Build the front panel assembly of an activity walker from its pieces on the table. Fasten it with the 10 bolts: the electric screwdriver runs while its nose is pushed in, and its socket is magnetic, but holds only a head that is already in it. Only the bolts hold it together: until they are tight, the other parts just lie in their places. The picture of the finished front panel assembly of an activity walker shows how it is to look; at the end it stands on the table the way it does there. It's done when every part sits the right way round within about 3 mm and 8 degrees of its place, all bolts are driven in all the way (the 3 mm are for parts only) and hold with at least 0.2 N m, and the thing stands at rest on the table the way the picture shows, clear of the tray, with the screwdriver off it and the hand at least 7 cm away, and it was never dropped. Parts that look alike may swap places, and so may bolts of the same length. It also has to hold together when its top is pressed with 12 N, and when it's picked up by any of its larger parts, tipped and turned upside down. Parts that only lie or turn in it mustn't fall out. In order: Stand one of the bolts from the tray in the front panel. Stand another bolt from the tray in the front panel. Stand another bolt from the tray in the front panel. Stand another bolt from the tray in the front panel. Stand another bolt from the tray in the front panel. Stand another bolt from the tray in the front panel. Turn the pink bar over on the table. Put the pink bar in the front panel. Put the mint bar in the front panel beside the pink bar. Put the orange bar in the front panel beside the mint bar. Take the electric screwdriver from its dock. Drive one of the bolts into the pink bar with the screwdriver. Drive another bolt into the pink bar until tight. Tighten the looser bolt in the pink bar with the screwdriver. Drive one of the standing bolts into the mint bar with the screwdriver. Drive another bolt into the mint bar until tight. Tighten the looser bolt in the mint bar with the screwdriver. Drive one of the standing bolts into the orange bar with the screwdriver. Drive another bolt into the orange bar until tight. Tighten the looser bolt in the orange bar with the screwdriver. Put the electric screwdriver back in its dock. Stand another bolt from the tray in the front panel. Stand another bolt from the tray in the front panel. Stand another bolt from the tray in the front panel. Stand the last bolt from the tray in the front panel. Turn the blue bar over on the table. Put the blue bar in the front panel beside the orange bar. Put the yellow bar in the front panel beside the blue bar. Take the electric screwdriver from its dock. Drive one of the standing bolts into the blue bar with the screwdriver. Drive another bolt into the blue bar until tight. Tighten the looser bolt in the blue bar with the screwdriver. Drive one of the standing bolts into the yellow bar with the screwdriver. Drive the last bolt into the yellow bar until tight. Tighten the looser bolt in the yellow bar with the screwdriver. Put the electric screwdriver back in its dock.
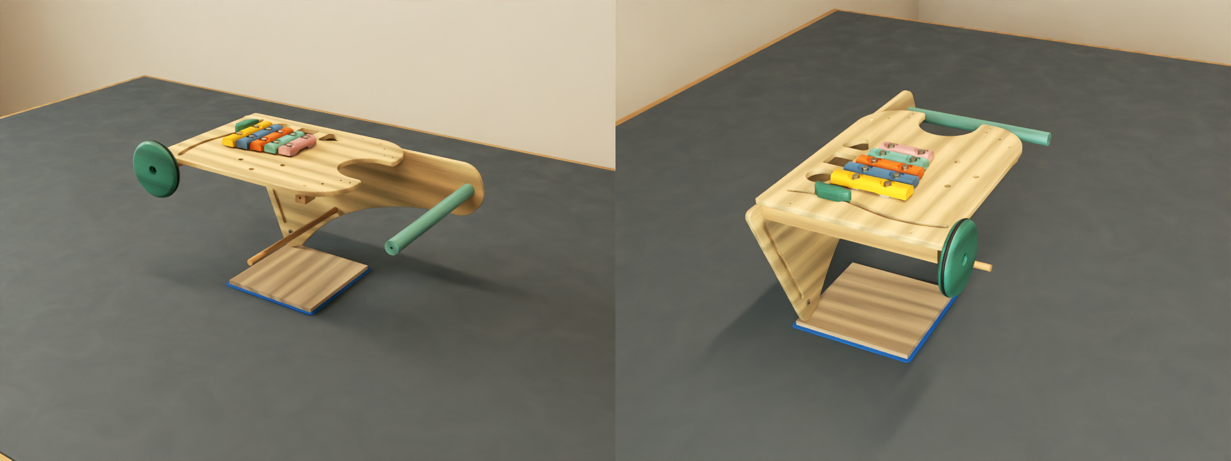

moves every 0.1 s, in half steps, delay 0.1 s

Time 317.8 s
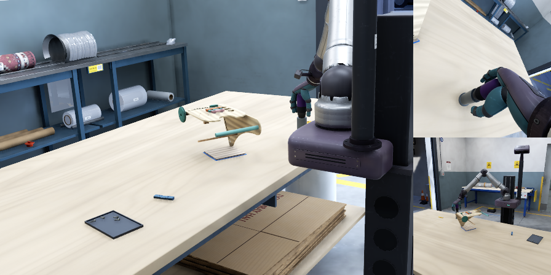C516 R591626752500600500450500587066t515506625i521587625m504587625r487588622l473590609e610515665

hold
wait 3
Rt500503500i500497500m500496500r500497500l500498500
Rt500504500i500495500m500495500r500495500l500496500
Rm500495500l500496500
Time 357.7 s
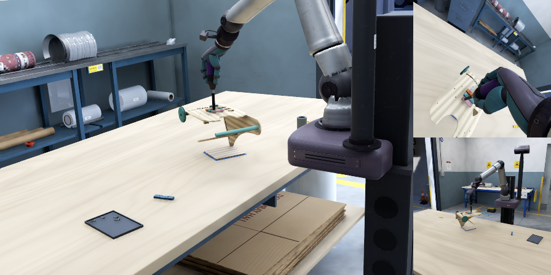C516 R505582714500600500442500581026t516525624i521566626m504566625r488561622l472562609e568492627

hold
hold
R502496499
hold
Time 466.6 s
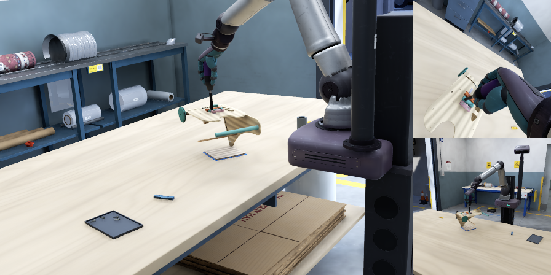C516 R503584717502600502442499581026t515525624i521566625m504566625r488561622l472562609e564494628

hold
hold
hold
hold
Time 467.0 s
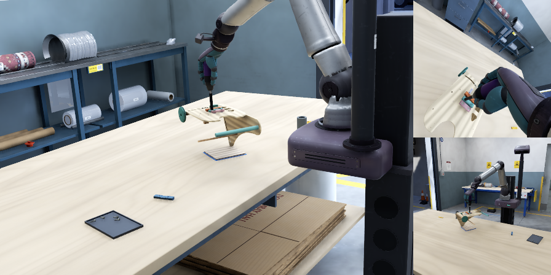C516 R503584717502600502442499581026t515525624i521566625m504566625r488561622l472562609e564494628

R503498501
R503494501
R503492501
R504492499
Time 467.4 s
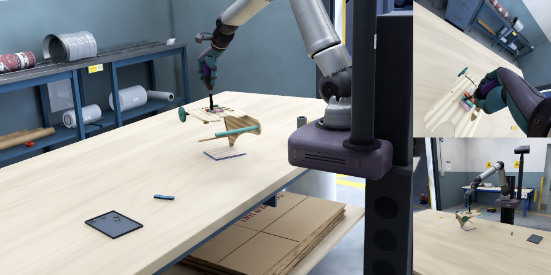C516 R503583717502600502442500581026t515525624i521566625m504566625r488561622l472562609e565494628

R502490499500494500500t502534487
R502490499501488502500
R502488499501486502500
hold
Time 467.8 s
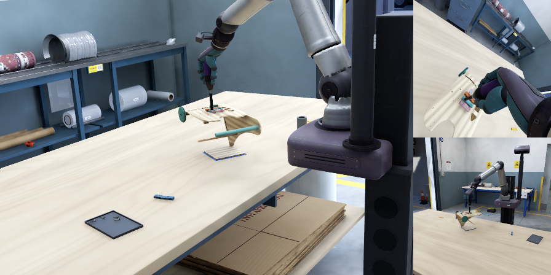C516 R503583717502600502439500579026t515525624i521566625m504566625r488561622l472562609e566494629

R502494499500506500500
R501498502500520500500t503534487
R500498500
R502498499500506500500
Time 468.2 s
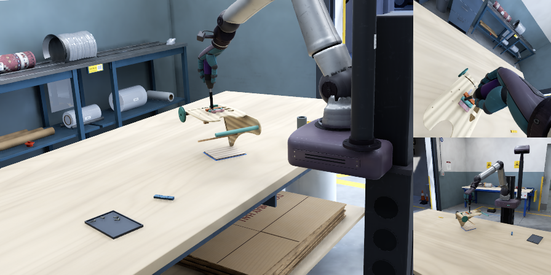C516 R503582717502600502440500580026t514525624i521566625m503566625r488561622l472562609e566493629

R503496498500498500500
hold
R502496499t504534487
hold
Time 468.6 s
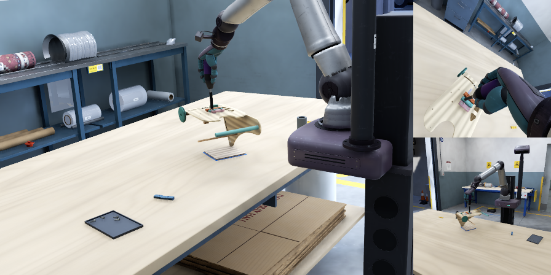C516 R503582717502600502442500581026t514525624i521566625m503566625r488561622l472562609e565493628

hold
hold
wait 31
R501494502
R498484508
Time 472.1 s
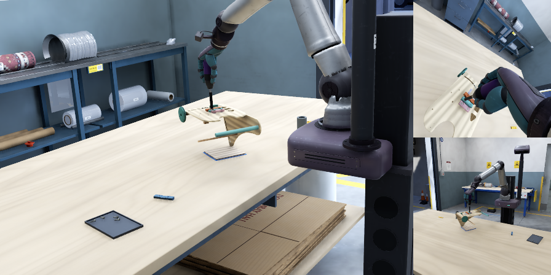C516 R503582717502600502442500581026t515525624i521566625m503566625r488561622l472562609e565493628

R493474522
R483478543
R473486561501500502500
R471496569
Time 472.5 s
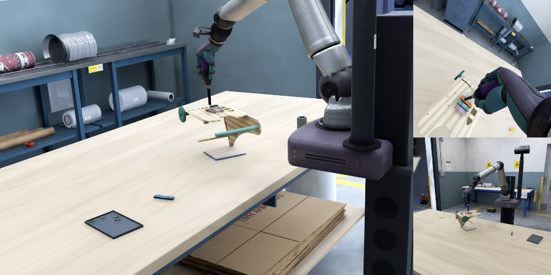C516 R500579722502600502442500581026t515525624i521566625m503566625r488561622l472562609e564494630

R474498565
R479496552501500502500
R485494539
R490496525
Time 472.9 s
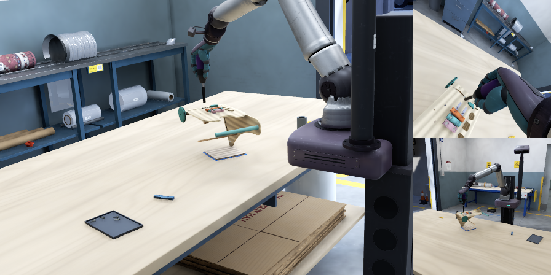C516 R495579734501600502442499581026t515525624i521566625m503566625r488561622l472562609e559501640

R495496515501500502500
hold
hold
R502496499
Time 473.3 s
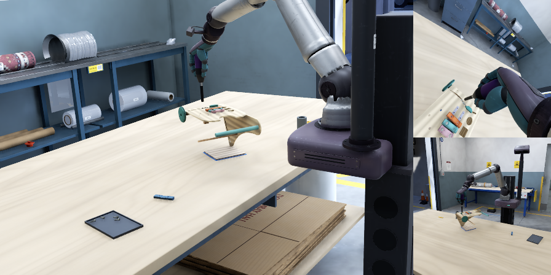C516 R494579736501600502442499581026t515525624i521566625m503566625r488561622l472562609e558502641

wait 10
R501500497
R501504494
R499510491
R500510493
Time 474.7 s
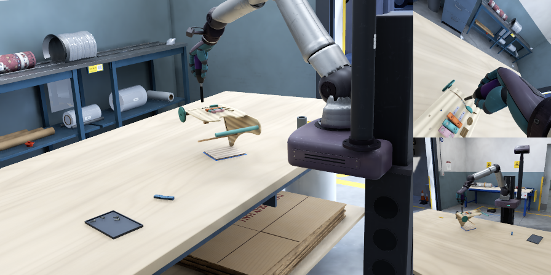C516 R494580735500600502442498581026t515525624i521566625m503566625r488561622l472562609e558502641

R501510494
R503510498
R503512498
R503512498
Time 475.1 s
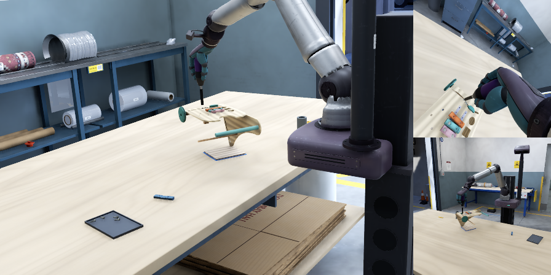C516 R494582735501600502442498581026t515525624i521566625m503566625r488561622l472562609e558502641

R501510497
R502510499
R502510499
R502510499
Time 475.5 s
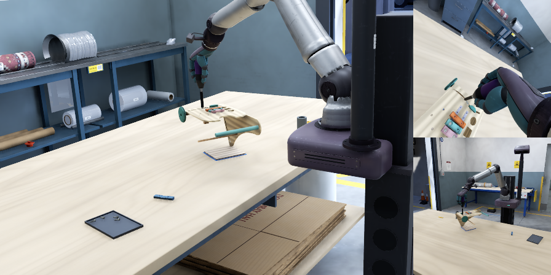C516 R494585734501600502442498581026t515525624i521566625m503566625r488561622l472562609e557503642

R502510499
R502508499t504534486
R502510499
R502510499
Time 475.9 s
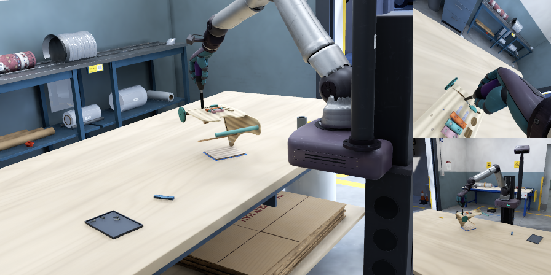C516 R494586735500600503442498581026t515525624i521566625m503566625r488561622l472562609e557503642

hold
R503508498
hold
R504504499
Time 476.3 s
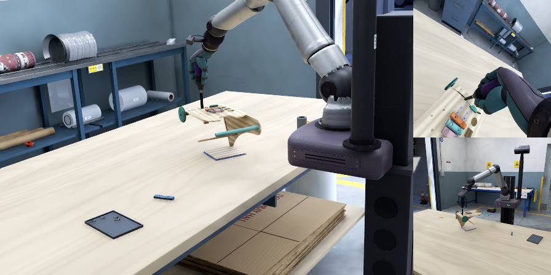C516 R494586735500600503442498581026t515525624i521566625m503566625r488561622l472562609e557504642

R504498499
hold
R503498498
hold
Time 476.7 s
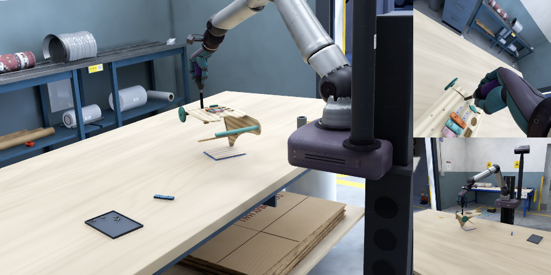C516 R494585735500600503442498581026t515525624i521566625m503566625r488561622l472562609e557503642

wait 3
R503500501
Rt504534487
hold
R502492499
R503470498
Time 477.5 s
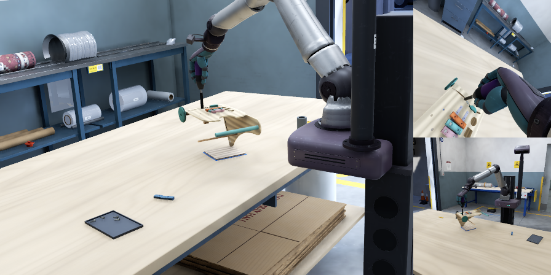C516 R494585735500600502442498581026t515525624i521566625m503566625r488561622l472562609e557503642

R512452490
R535446470
R556458451
R569476440
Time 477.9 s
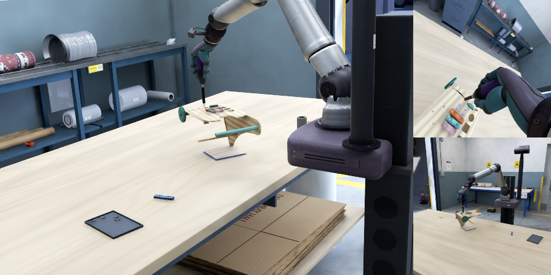C516 R497579732501600502442498581026t515525624i521566625m503566625r488561622l472562609e559501639

R565486443498500501500
R555494452
R539494465
R525496479
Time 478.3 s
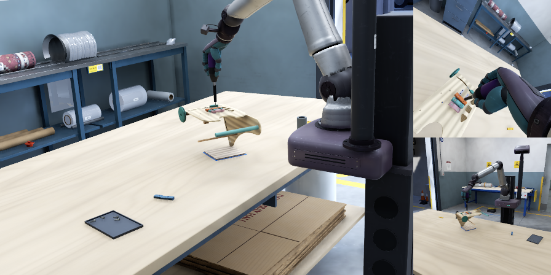C516 R508577723500600502442498581026t515525624i521566625m503566625r488561622l472562609e568493631

R514496488
hold
hold
hold
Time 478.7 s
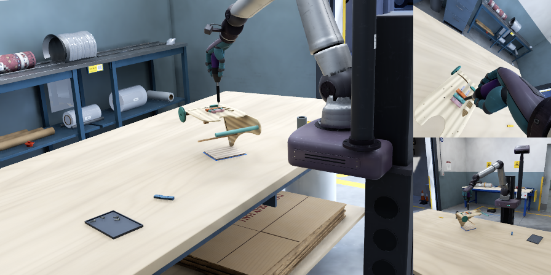C516 R510577721500600502442499581026t515525624i521566625m503566625r488561622l472562609e570492628

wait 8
Ri499479492
R503498498
R502504496
R502510496
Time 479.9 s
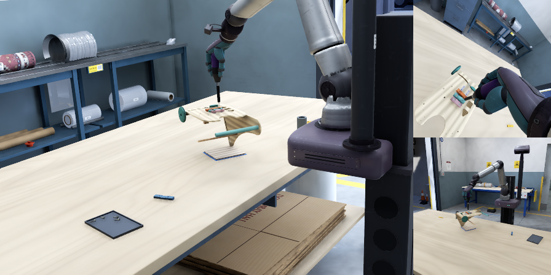C516 R510577721500600502442499581026t515525624i520566625m503566625r488561622l472562609e570492628

R502512496
R502510499
R502506499
hold
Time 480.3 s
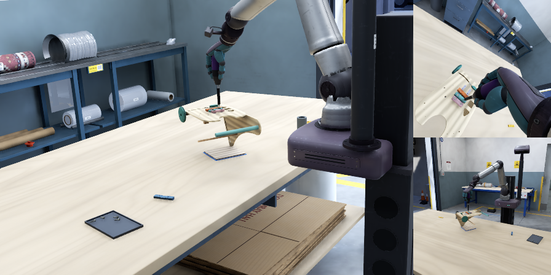C516 R510580720500600502442499581026t515525624i520566625m503566625r488561622l472562609e570492629

R502500499
R501500497
hold
hold
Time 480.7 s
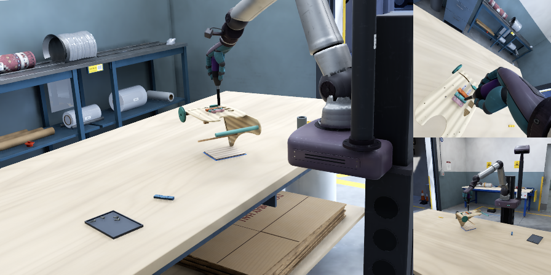C516 R510580720500600502442499581026t515525624i520566625m503566625r488561622l472562609e570492629

R505498497
R506498498
R506498501
R501498502t503534486
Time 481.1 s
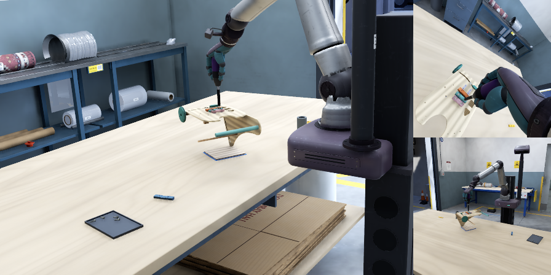C516 R510580720500600502442499581026t515525624i520566625m503566625r488561622l472562609e570492629

hold
R499498498t502534487
R501496494
R504496495
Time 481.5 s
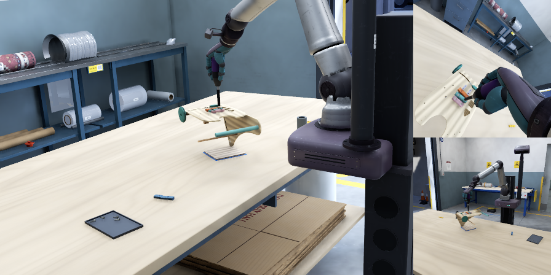C516 R510581720500600502442499581026t515525624i520566625m503566625r488561622l472562609e570492629

R506496498t503534487
hold
R503498501
hold
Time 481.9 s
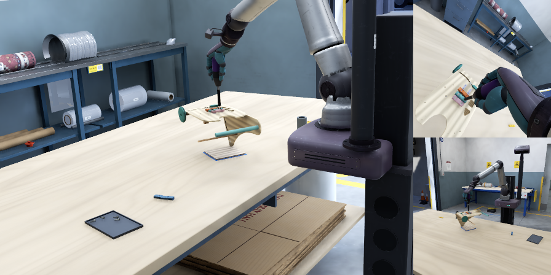C516 R510581720500600502442499581026t515525624i520566625m503566625r488561622l472562609e570492629

hold
hold
hold
hold
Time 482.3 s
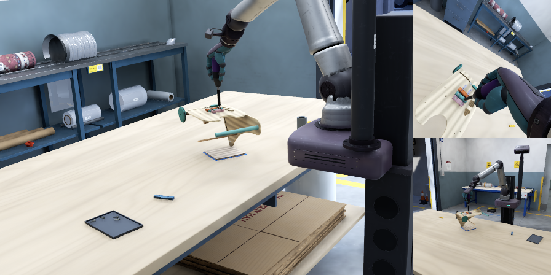C516 R510581720500600502442499581026t515525624i520566625m503566625r488561622l472562609e570492629

hold
hold
hold
hold
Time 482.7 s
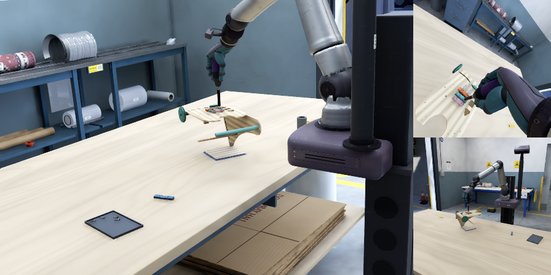C516 R510581720500600502442499581026t515525624i520566625m503566625r488561622l472562609e570492629

hold
hold
hold
hold
